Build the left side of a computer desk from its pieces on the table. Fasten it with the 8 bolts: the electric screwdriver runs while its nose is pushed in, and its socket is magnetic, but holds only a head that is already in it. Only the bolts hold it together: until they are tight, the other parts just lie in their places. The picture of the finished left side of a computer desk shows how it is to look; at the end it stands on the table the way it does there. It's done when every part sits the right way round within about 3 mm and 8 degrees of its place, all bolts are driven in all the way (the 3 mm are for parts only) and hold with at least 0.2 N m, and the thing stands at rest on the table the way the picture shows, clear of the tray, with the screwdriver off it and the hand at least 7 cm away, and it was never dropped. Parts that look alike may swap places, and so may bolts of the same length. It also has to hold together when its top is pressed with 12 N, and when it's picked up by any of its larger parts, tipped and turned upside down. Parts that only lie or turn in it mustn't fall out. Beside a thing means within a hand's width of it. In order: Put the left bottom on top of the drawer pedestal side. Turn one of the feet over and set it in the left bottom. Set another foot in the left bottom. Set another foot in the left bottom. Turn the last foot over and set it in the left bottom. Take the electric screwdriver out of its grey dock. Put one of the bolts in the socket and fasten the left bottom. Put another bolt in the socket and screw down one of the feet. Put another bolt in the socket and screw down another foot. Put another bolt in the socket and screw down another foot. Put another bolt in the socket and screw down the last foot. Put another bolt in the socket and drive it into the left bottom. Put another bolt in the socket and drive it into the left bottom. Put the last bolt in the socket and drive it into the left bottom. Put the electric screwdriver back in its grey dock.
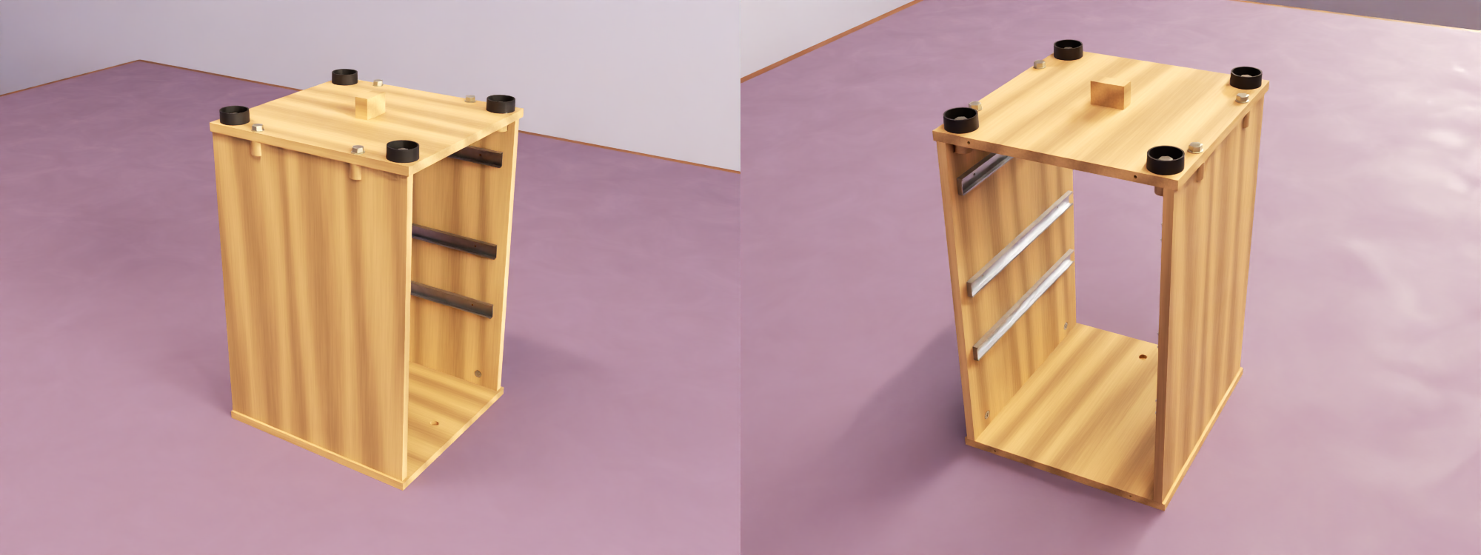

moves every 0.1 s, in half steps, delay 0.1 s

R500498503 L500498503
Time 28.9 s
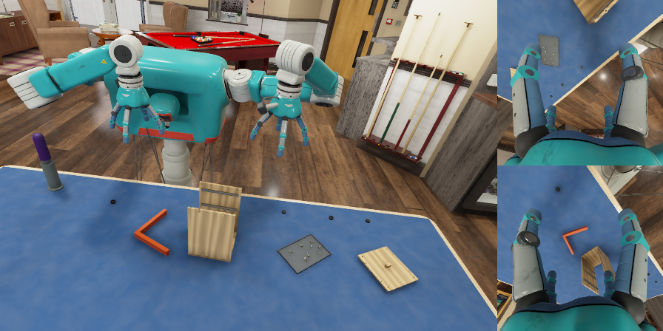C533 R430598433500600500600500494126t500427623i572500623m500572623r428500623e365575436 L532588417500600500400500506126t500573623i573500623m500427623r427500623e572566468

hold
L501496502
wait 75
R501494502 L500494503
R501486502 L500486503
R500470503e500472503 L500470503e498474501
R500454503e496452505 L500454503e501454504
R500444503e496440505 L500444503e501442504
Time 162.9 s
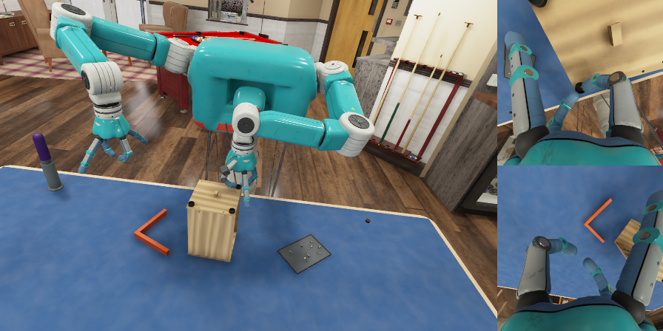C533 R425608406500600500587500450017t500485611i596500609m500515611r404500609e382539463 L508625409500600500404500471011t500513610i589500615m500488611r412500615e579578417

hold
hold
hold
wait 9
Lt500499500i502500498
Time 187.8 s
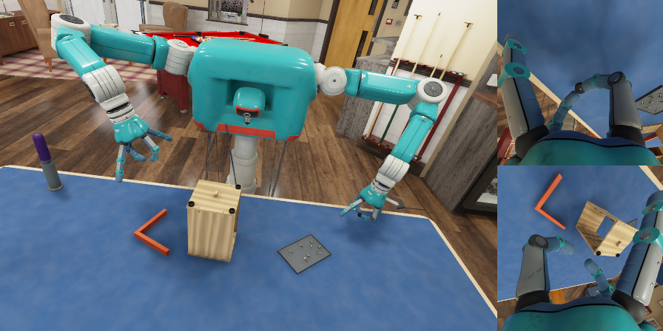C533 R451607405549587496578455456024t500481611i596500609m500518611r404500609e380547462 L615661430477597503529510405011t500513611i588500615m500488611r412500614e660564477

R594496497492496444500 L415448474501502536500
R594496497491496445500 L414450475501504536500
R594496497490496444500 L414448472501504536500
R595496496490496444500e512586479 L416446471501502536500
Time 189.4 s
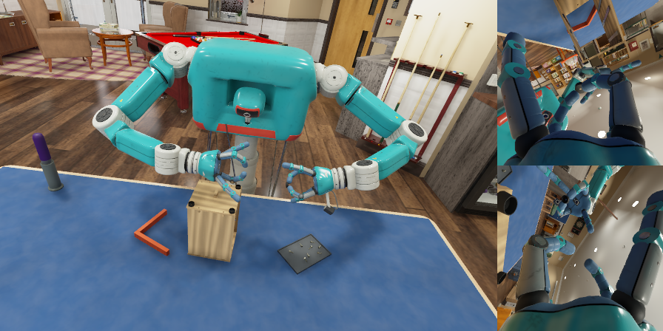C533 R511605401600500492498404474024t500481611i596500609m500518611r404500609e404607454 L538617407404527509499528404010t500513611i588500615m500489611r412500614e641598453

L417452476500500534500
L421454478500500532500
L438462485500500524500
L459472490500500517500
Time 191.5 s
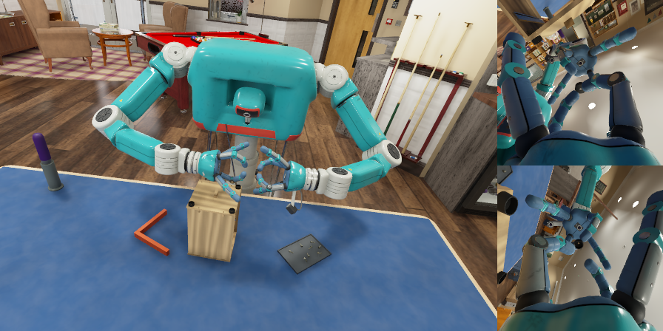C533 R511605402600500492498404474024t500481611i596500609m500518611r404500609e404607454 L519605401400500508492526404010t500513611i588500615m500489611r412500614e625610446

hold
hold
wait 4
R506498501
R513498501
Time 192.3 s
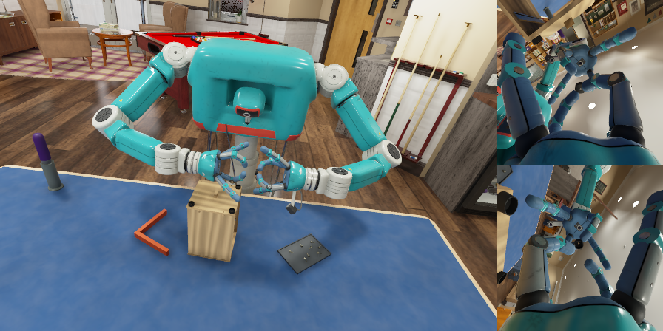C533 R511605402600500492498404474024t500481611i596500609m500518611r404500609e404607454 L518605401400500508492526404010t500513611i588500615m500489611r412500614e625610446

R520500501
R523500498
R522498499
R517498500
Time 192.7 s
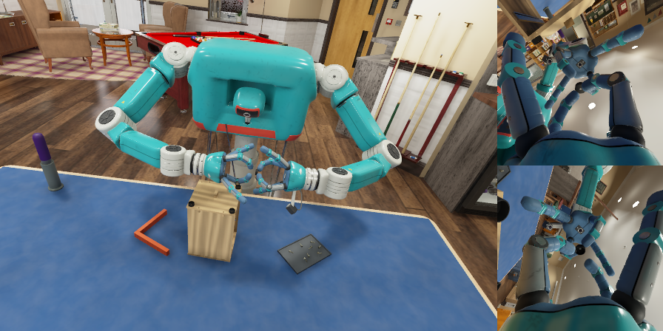C533 R516606401600500492498404474024t500481611i596500609m500518611r404500609e407607451 L519605401400500508492526404010t500513611i588500615m500489611r412500614e625610446

R513498501
R508496501
hold
hold
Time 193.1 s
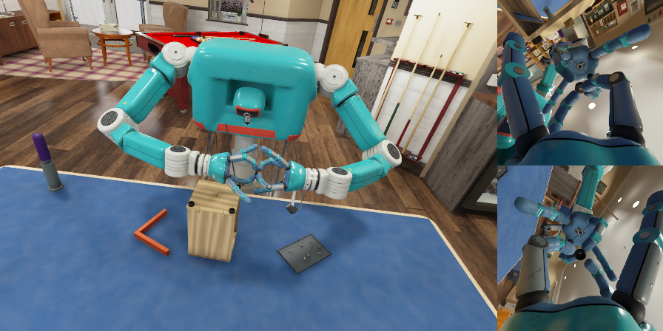C533 R518606401600500492498404474024t500481611i596500609m500518611r404500609e409608451 L519605401400500508492526404010t500513611i588500615m500489611r412500614e625610446

hold
hold
hold
hold
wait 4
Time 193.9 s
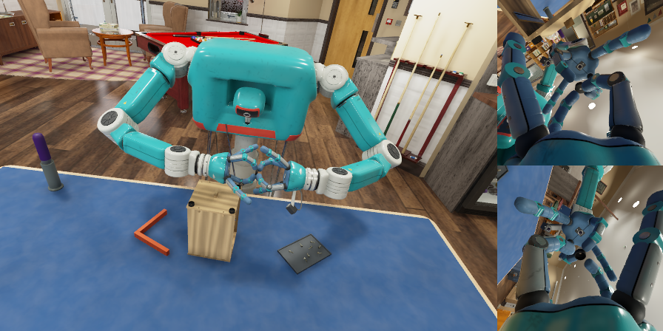C533 R518606401600500492498404474024t500481611i596500609m500518611r404500609e409608451 L518605401400500508492526404010t500513611i588500615m500489611r412500614e625610446

hold
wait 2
Rt500505500m500495500
hold
Rt500505500m500495500
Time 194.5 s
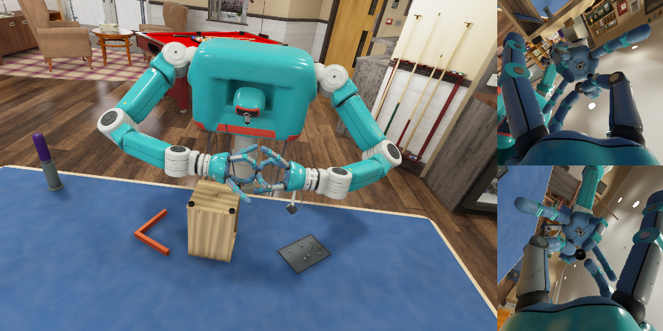C533 R518606401600500492498404474017t500485611i596500609m500516611r404500609e409608451 L518605401400500508492526404010t500513611i588500615m500489611r412500614e625610446

Rt500504500m500495500
Rt500504500m500495500
Rt500504500m500500499
Rt500500499m500498498
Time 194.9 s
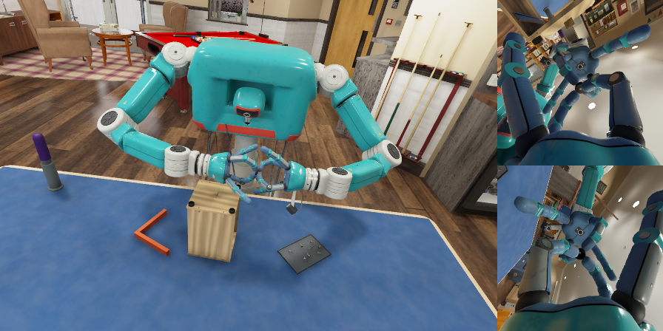C533 R518606401600500492498404474011t500488611i596500609m500513612r404500609e409608451 L519605401400500508492527404010t500513611i588500615m500489611r412500614e625610446

Rt500501498i497500502m500496497r502500502
Ri496500504m500495498r503500503
Rr504500503
Ri496500503r505500504
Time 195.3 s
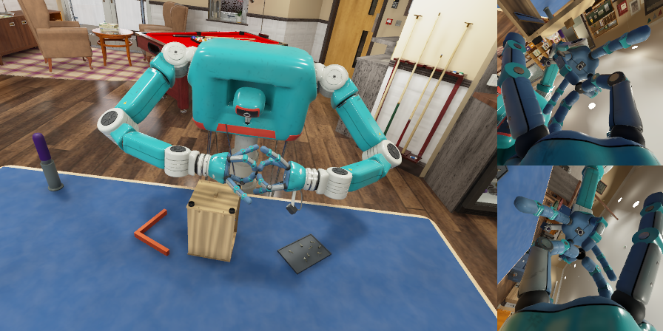C533 R518606401600500492498404474011t500488611i594500611m500512611r406500610e409608451 L519605401400500508492527404010t500513611i588500615m500489611r412500614e625610446

Rt500502499i498500502
Rr503500503
Ri498500501
Ri499500500
Rr499500499
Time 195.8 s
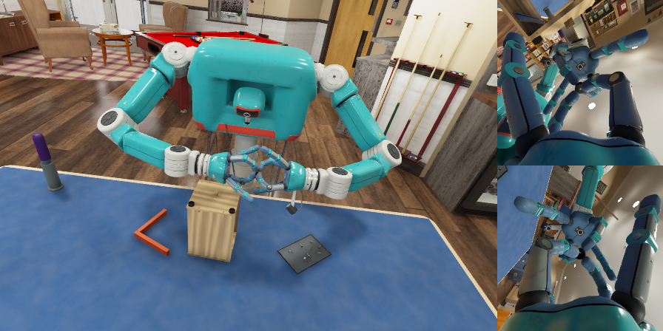C533 R518606401600500492498404474011t500488611i591500613m500512611r410500614e409608451 L519605401400500508492527404010t500513611i588500615m500489611r412500614e625610446

Ri499500501r498500498
hold
hold
hold
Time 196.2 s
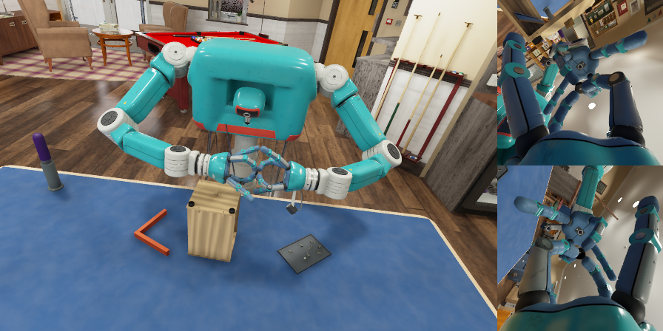C533 R518606401600500492498404474011t500488611i589500614m500512611r412500615e409608451 L519605401400500508492527404010t500513611i588500615m500489611r412500614e625610446

hold
Lt500499499m500501499
Lt500500501m500501500
Ri500500499 Lt500502500m500498500
Lt500503500m500497500
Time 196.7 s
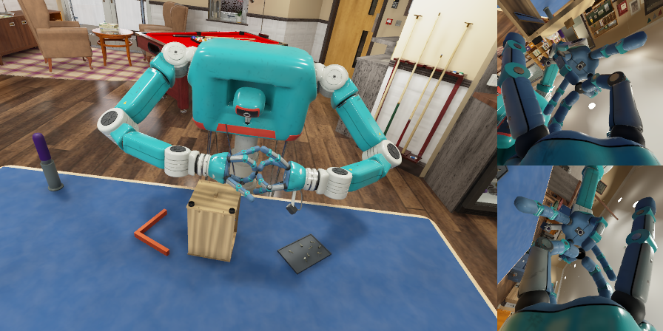C533 R518606401600500492498404474011t500488611i588500615m500512611r412500616e409608451 L519605401400500508492527404010t500513611i588500615m500489611r412500614e625610446

Ri500500499 Lt500505500m500495500
hold
Rm500497498 Lt500501500i504500497m500497500r496500497
Li505500496r494500496
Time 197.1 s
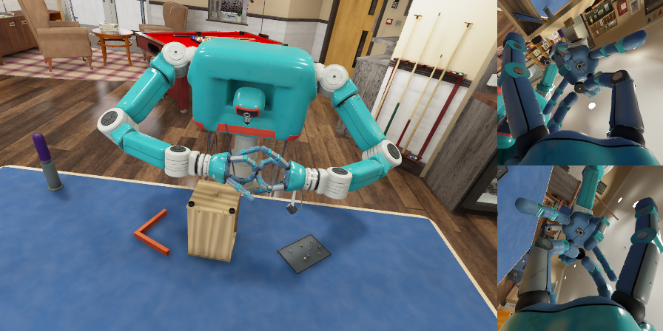C533 R518606401600500492498404474011t500488611i588500614m500512612r412500616e409608451 L518605401400500508492526404019t500517611i588500615m500484611r412500614e625610446

Li507500495r494500496
Ri501500500 Lr496500497
Li504500497r498500498
Ri500500501
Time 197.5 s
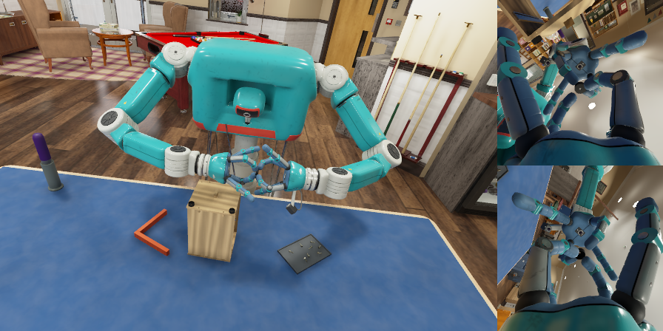C533 R518606401600500492498404474011t500488611i589500614m500512612r412500616e409608451 L518605401400500508492526404020t500517611i595500609m500483611r405500610e625610446

Ri499500501 Lr498500498
Lr497500497
hold
hold
Lr498500498
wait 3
Lr498500498
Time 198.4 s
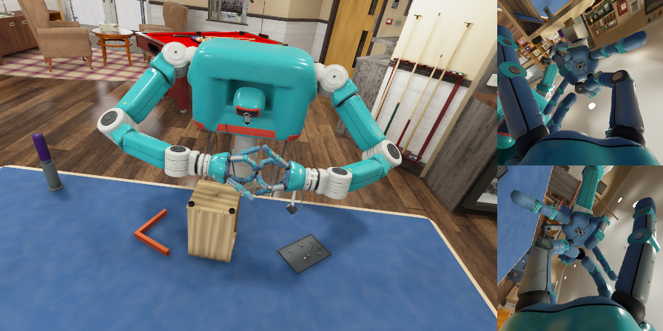C533 R518606401600500492498404474011t500488611i588500615m500512612r412500616e409608451 L518605401400500508492526404020t500517611i596500609m500483611r407500611e625610446

hold
hold
Lr498500498
hold
hold
Lr498500498
Lr496500496
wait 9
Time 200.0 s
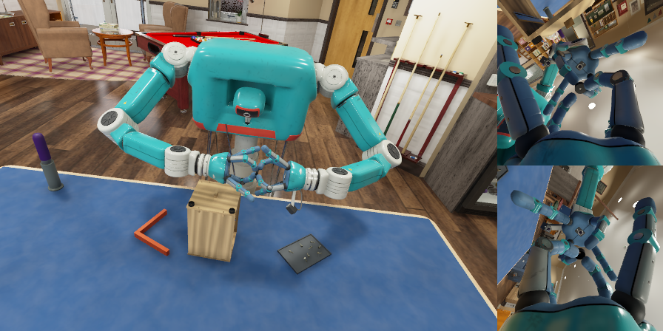C533 R518606401600500492498404474011t500488611i588500615m500512612r412500616e409608451 L518605401400500508492526404020t500517611i596500609m500483611r408500612e625610446

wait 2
R497496502 L504496502
R494496502 L510496500
R490498503497500502500 L522498499499500498500
R483498504492500506500e482488503 L533500499498500497500t500501500m500499500
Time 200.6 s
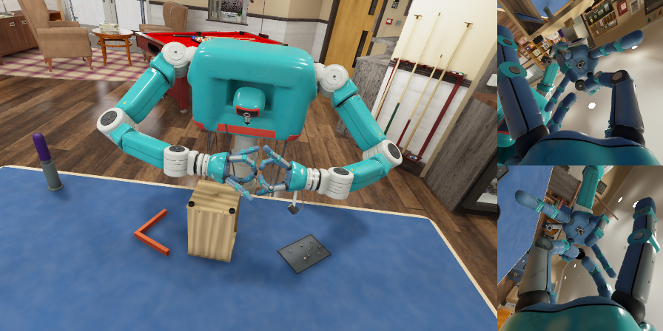C533 R517606401600501491499403475011t500488611i588500615m500512612r412500616e408607451 L521606401400500508492526404020t500517611i596500609m500483611r408500612e626609446

R476498507480500514500 L539506499490502490500t500502500m500498500
R473500510466498524500 L543518502479502481500
R471502511453492534500e461436486 L543528502469504470500
R469502512443488540500 L542538500463506462500
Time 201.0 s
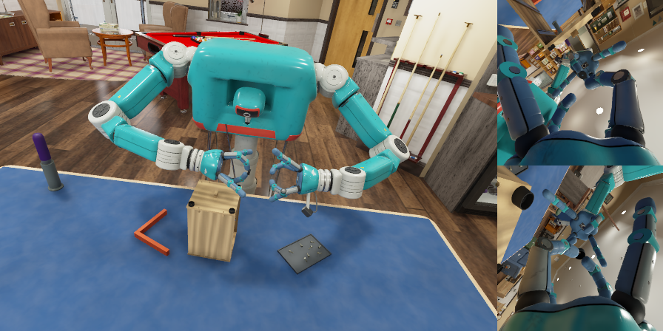C533 R511607403598516492516401498011t500488611i588500615m500512612r412500616e400598450 L530610401402515509493513401023t500518611i596500609m500482611r408500612e633604448

R469502512442484543500 L539542499460510457500
R468502513442480543500 L538542502462512456500
R468502513444476545500e482420488 L540542504462516456500
R469498515445472544500 L540542504462518456500
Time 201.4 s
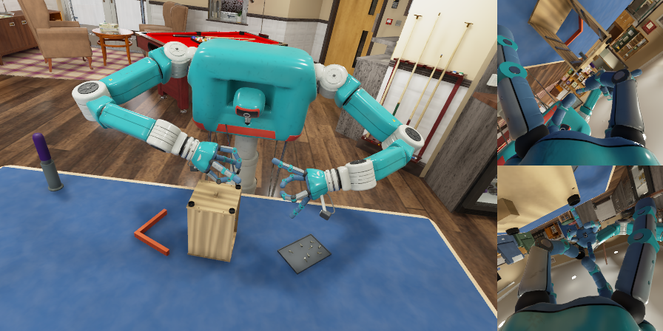C533 R505609405591540493540416538011t500488611i588500615m500512612r412500616e396586448 L538620400411544508487491401023t500518611i596500609m500481611r408500612e637596446

R469496512448466544500 L540542501464522457500
R468496513451462545500 L540546501466524455500
R468492513454458542500e502442489 L540544501469528456500
R468494513457456543500 L538544502472530454500
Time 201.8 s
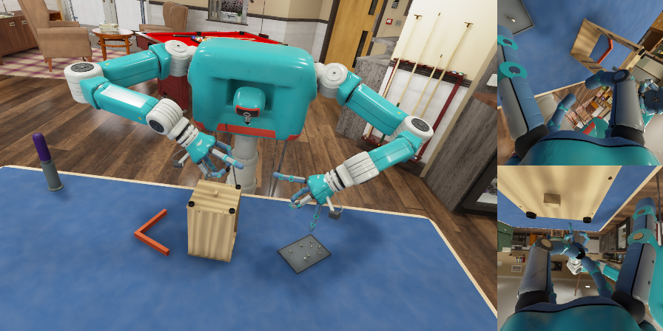C533 R498609407576565494546454576011t500488611i588500615m500512611r412500616e394572446 L547631400431572506464473411023t500518611i596500608m500481611r408500612e639587444

R469496512461452542500 L538542502475530454500
R471498511463448541500 L537540501476532456500
R474506511468446542500 L537544503480534455500e478482476
R478512511471444542500 L537544503482536454500
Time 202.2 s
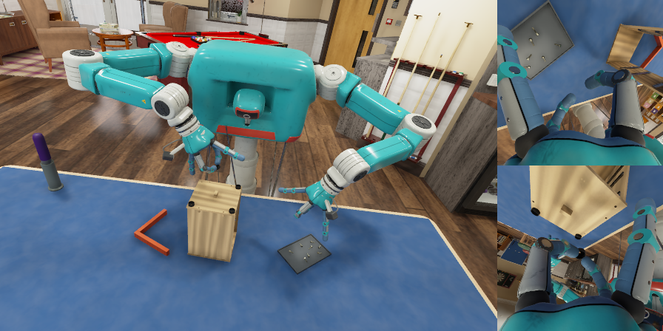C533 R490610410551586497517494598010t500488611i588500615m500512611r412500616e397560443 L557643401464593503432477431023t500518611i596500608m500481611r408500612e636582438

R480518509476442542500 L537542501486536456500
R478522511480440541500 L534542503490534458500
R480520509484438540500e538476478 L528532502493528466500
R480520509489438540500 L518520502497520475500
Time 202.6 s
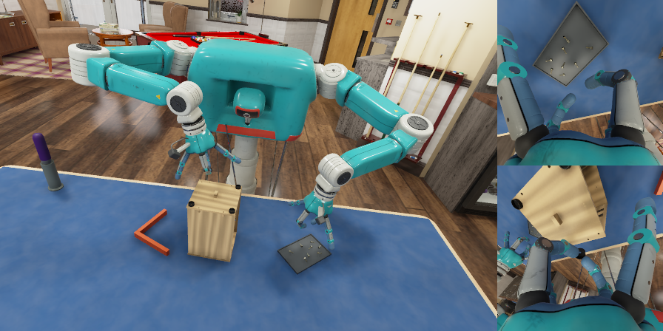C533 R485615411526596499478508597010t500488611i588500615m500512611r412500616e403557439 L564652400492600501414493450023t500518611i596500608m500481611r408500612e631581435

R481520508493442535500 L511510502498510487500
R484524509498452528500m500498499
R489520505499468520500
R495516503500484510500 L498496501500500500500
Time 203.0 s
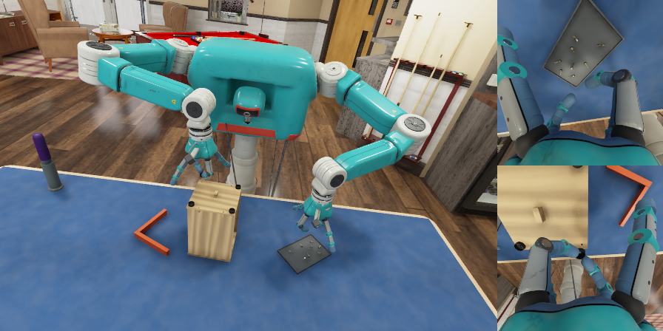C533 R481621413503600500441501580010t500488611i588500615m500512611r412500616e410554435 L567654400500600500410500456023t500518611i596500608m500481611r408500612e629581433

R500508503
R500502503
hold
hold
hold
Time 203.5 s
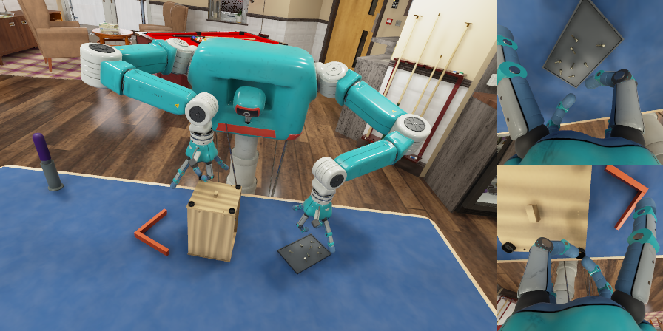C533 R480623413500600500437500578010t500488611i588500615m500512611r412500616e412555434 L567654400500600500410500456023t500518611i596500608m500481611r408500612e628581433

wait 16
R501500502
R501502502
R502506499
R502506499
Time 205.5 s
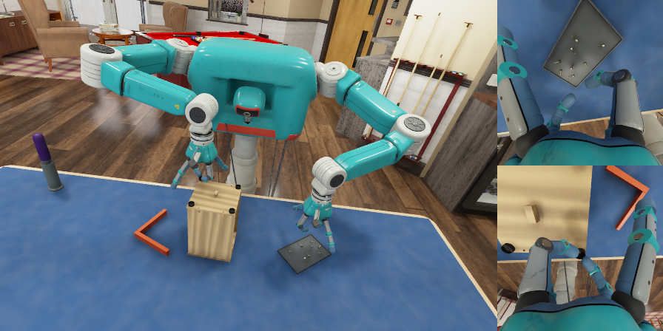C533 R480624413500600500437500578010t500488611i588500615m500512611r412500616e412556434 L567654400500600500410500456023t500518611i596500608m500481611r408500612e628581433

R501504502
R501502502
hold
hold
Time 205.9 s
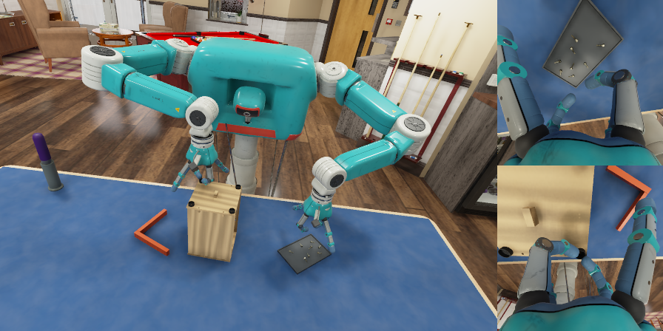C533 R480625412500600500437500578010t500488611i588500615m500512611r412500616e413557434 L567654400500600500410500456023t500518611i596500608m500481611r408500612e628581433

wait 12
Rr496500497
Rt500501500m500499500r498500499
Rt500499500m500501500r500500501
Rt500498500m500502500
Rt500497500m500503500r501500501
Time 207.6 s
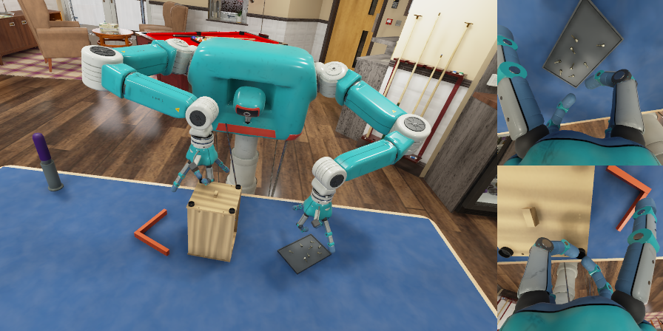C533 R481625412500600500437500578010t500488611i588500615m500512611r411500615e413557434 L567654400500600500410500456023t500518611i596500608m500481611r408500612e628581433

Ri502500498m500503500r498500498
Ri505500497r495500496
Rt500499500i506500495r494500495
Ri506500496r493500495
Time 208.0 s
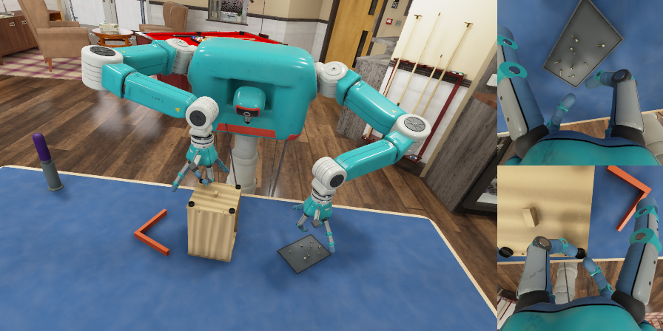C533 R481625412500600500437500578016t500486611i590500614m500515611r411500615e413557434 L567654400500600500410500456023t500518611i596500608m500481611r408500612e628581433

Ri504500497r495500496
hold
Ri501500499r499500499
hold
hold
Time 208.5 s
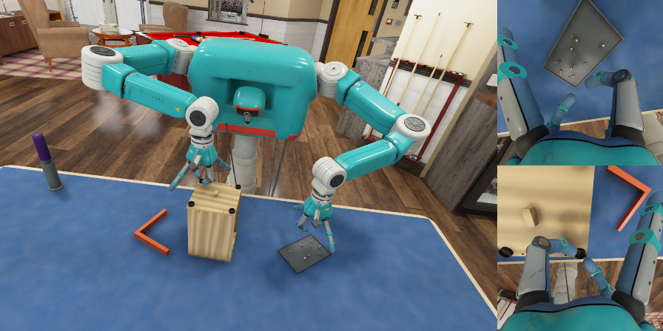C533 R481625412500600500437500578017t500485611i596500609m500515611r405500609e413557434 L567654400500600500410500456023t500518611i596500608m500481611r408500612e628581433

Ri502500498r498500498
Rr498500498
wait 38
R500492503
R495484503498504501500t500493500m500507500
R489476505498512501500t500485501m500515500
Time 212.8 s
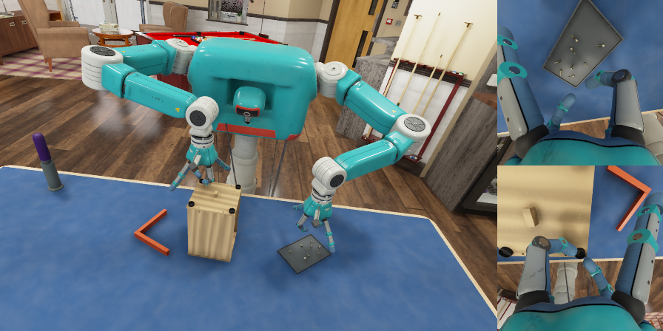C533 R480625412500600500437500578017t500485611i595500610m500515611r405500610e413557434 L567654400500600500410500456023t500518611i596500608m500481611r408500612e628581433

R474472508500528500500t500482505m500522508
R453478514500554500500t500483508m500518508e460480523
R437484518501574502500
R427488522501586502500
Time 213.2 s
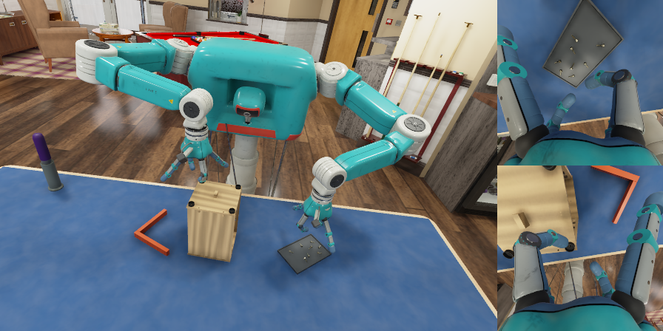C533 R473621414500600500464500593057t500465617i595500610m500536618r405500610e404552439 L567654400500600500410500456023t500518611i596500608m500481611r408500612e629582433

R421490524500592500500
R419492523500594500500e435484553
R420492522502594499500
R423494523503594500500
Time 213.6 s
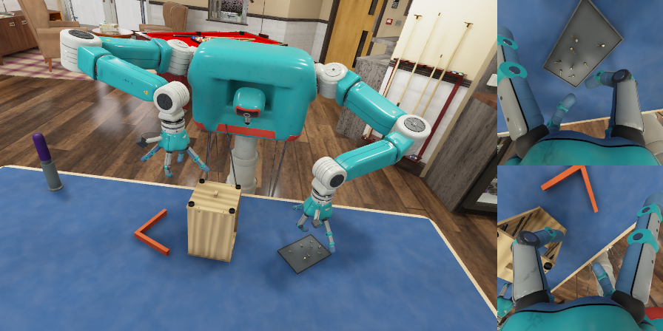C533 R458619418500600500522500598063t500462619i595500610m500538619r405500610e393550447 L567654400500600500410500456023t500518611i596500608m500481611r408500612e629581433

R421496524501594502500
R420492522501592502500
R420490522501592502500e456482570
R421492524501594502500
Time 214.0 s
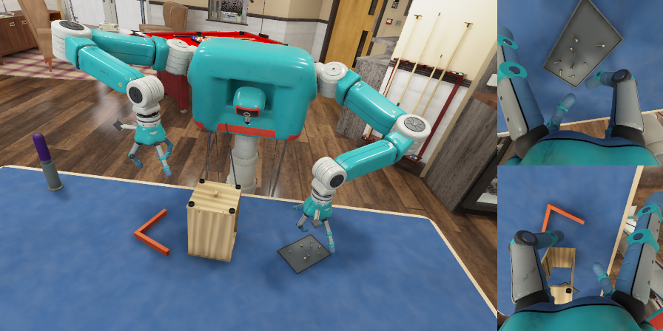C533 R441618423500600501580499560063t500462619i595500610m500538619r405500610e381548461 L567654400500600500410500456023t500518611i596500608m500481611r408500612e628581433

R421492524500594500500
R421492524500592500500
R421492524501594502500
R423492523501594502500
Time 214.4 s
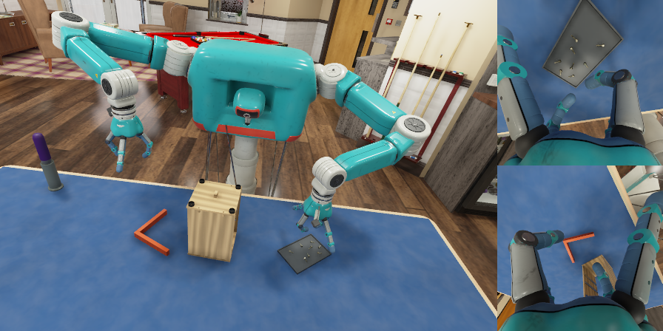C533 R423617428501600501600499494063t500462619i595500609m500538619r405500610e373545477 L566654400500600500410500456023t500518611i596500608m500481611r408500612e629582433

R423492520501592502500
R422494521500592500500e490484561
R420494522500594500500
R420492522500594500500
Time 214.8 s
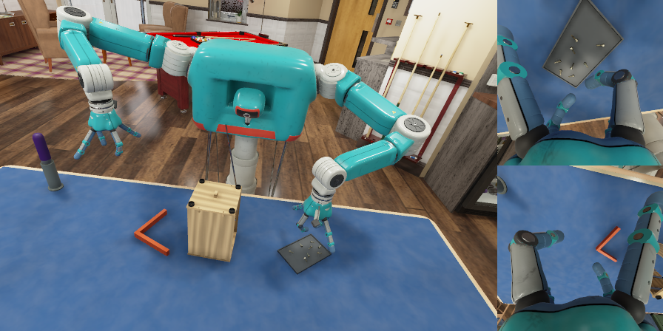C533 R404616433501600501566500424063t500462619i595500609m500538619r405500610e369542495 L567654400500600500410500456023t500518611i596500608m500481611r408500612e629581433

R419494523501594502500
R420492522501592502500
R420492522501592502500
R422492521498592501500
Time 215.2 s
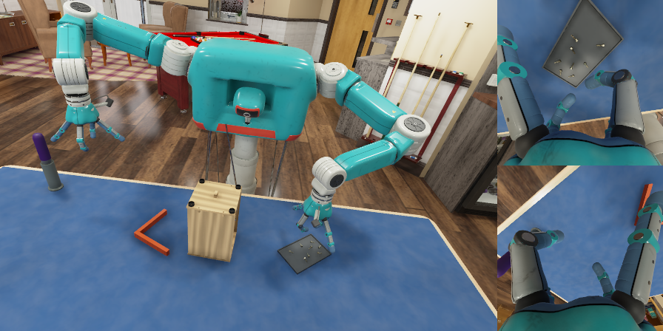C533 R386616438501600501500501400063t500462619i595500609m500538619r405500610e369541506 L567654400500600500410500456023t500518611i596500608m500481611r408500612e628582433

R420492522498594501500
R420492522500594500500
R422494521500592500500
R422492521501592502500
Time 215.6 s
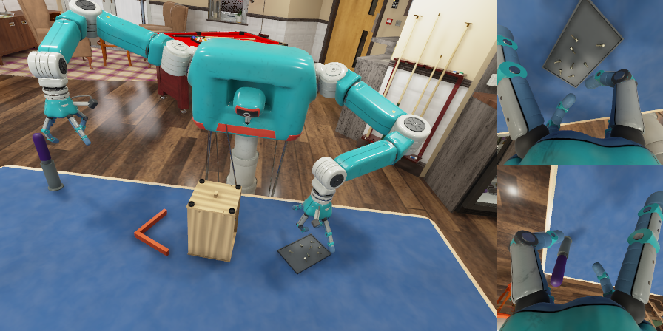C533 R369615442501600499436500423063t500462619i596500609m500538619r405500610e370540512 L567654400500600500410500456023t500518611i596500608m500481611r408500612e629582433

R421492524501594502500
R421492524500594500500
R423492523500592500500
R426492520500588500500
